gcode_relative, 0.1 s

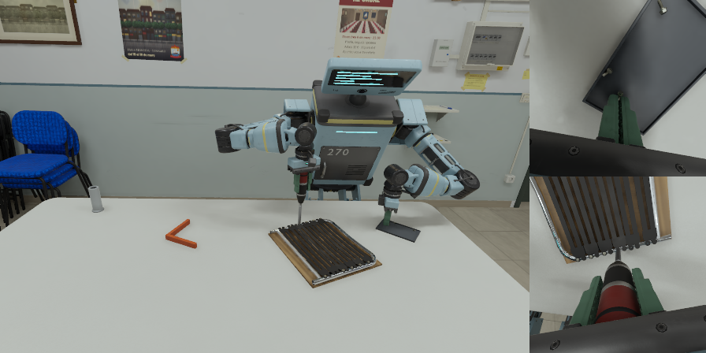R 374 -243 180, 0 1 -100, 39 -92 -1, 37. L 335 119 15, 0 0 -100, 95 -30 0, 2. Base. Camera 1411 -408 654, -92 2 -38, 1 100 2

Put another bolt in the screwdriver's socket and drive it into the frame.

T1 G91 G1 X-1.0 Y0.1 Z-2.0 A0.0 B0.0 C0.0 S26.9
T2 G91 G1 X0.0 Y0.0 Z0.0 A0.0 B0.0 C0.0 S3.3
